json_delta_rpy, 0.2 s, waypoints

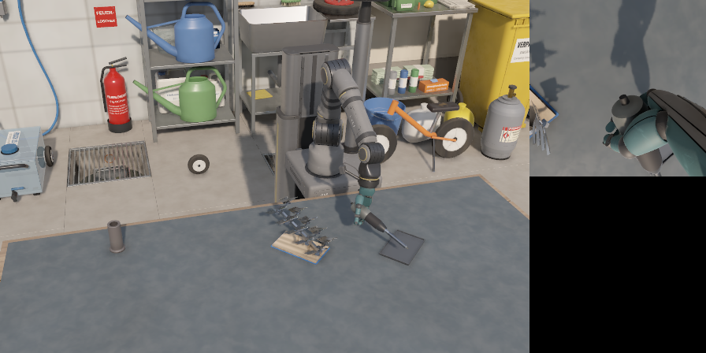R 472 -57 843, 59 -50 -63, -41 49 -77, 0, tips 13 31 103, 18 45 104, 4 41 103. Base. Camera 1726 -732 1843, -82 24 -52, 28 96 1

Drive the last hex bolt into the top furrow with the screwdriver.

{"arm": {"position": {"x": -4.0, "y": -12.4, "z": 3.8}, "rotation": {"roll": 7.4, "pitch": 3.5, "yaw": -9.5}, "thumb": {"thumb_x": 0.7, "thumb_y": 3.3, "thumb_z": -0.6}, "index": {"index_x": -0.9, "index_y": -5.1, "index_z": -2.3}}, "base": {"forward": 0.2, "left": -0.1, "turn_left": 0.0}}
